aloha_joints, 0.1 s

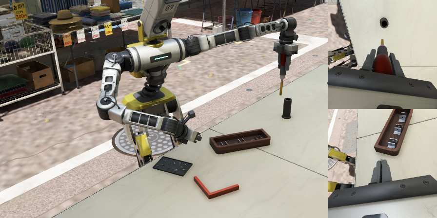R joints 67 32 -79 74 -57 65 -79, 481 -35 96, -19 77 -61, 97 25 0, 2. L joints 114 71 -96 72 -85 107 93, 433 504 293, 2 -5 -100, 100 2 2, 35. Torso joints 373. Base. Camera 1668 -807 930, -80 41 -43, 48 87 -6
[1.989, 1.246, -1.677, 1.263, -1.486, 1.872, 1.622, 0.31, 1.162, 0.566, -1.376, 1.286, -0.996, 1.129, -1.378, 0.02, 0.373, 0.000, 0.000, 0.000]

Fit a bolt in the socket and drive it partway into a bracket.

[1.982, 1.241, -1.656, 1.383, -1.404, 1.853, 1.575, 0.22, 1.162, 0.567, -1.376, 1.286, -0.996, 1.129, -1.378, 0.04, 0.373, 0.000, 0.000, 0.000]
